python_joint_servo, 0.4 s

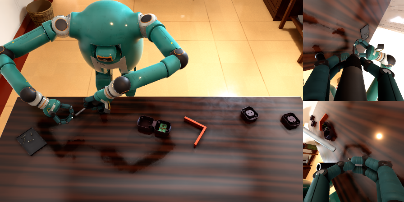R joints 69 74 -53 103 -63 53 -96, 501 -157 871, 6 70 -71, 60 -60 -53, 0, tips 0 -6 129, 12 3 130, -12 3 130. L joints 105 53 -72 91 -55 57 -22, 514 -39 995, -10 -70 -71, 31 -70 65, 24, tips 0 22 145, 12 -17 145, -12 -21 146. Torso joints 423. Base. Camera 1258 241 1935, -64 1 -77, 0 100 1
right.servo_j([1.200, 1.300, -0.920, 1.791, -1.104, 0.931, -1.674])
right.gripper.move(0.000)
right.move_thumb(0.000, -0.006, 0.129)
right.move_index(0.012, 0.003, 0.130)
right.move_middle(-0.012, 0.003, 0.130)
left.servo_j([1.838, 0.928, -1.253, 1.583, -0.965, 0.993, -0.389])
left.gripper.move(0.024)
left.move_thumb(0.000, 0.022, 0.145)
left.move_index(0.012, -0.017, 0.145)
left.move_middle(-0.012, -0.021, 0.146)
torso.move(0.423)
base.move(0.000, 0.000, 0.000)

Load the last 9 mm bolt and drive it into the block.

right.servo_j([1.237, 1.287, -0.922, 1.806, -1.118, 0.943, -1.626])
right.move_thumb(0.000, -0.004, 0.128)
right.move_index(0.012, 0.001, 0.129)
right.move_middle(-0.012, 0.002, 0.129)
left.servo_j([1.840, 0.929, -1.253, 1.583, -0.965, 0.995, -0.388])
left.gripper.move(0.009)
left.move_thumb(0.000, 0.005, 0.139)
left.move_index(0.012, -0.003, 0.140)
left.move_middle(-0.012, -0.005, 0.141)
